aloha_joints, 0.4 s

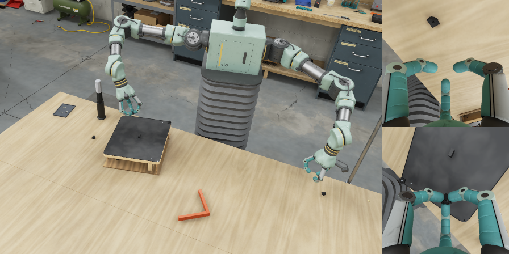R joints 35 97 -55 108 -83 64 -100, 353 -458 152, 19 40 -89, -7 -90 -42, 11, tips 0 -12 133, 13 7 133, -12 8 133. L joints 80 54 -95 68 -105 85 -14, 552 410 87, 2 -19 -98, 100 -2 3, 33, tips 0 25 133, 21 -12 132, -21 -12 133. Torso joints 372. Base. Camera 1699 -101 1162, -79 -4 -61, -11 99 8
[1.395, 0.936, -1.666, 1.189, -1.824, 1.476, -0.245, 0.23, 0.000, 0.025, 0.133, 0.021, -0.012, 0.132, -0.021, -0.012, 0.133, 0.614, 1.690, -0.961, 1.882, -1.445, 1.118, -1.748, 0.08, 0.000, -0.012, 0.133, 0.013, 0.007, 0.133, -0.012, 0.008, 0.133, 0.372, 0.000, 0.000, 0.000]

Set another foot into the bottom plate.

[1.373, 0.817, -1.754, 0.891, -1.881, 1.463, -0.631, 0.23, 0.000, 0.024, 0.133, 0.022, -0.012, 0.132, -0.022, -0.012, 0.133, 0.580, 1.839, -1.112, 1.928, -1.527, 0.932, -2.054, 0.00, 0.000, -0.007, 0.130, 0.004, 0.004, 0.128, -0.003, 0.003, 0.127, 0.369, 0.000, 0.000, 0.000]
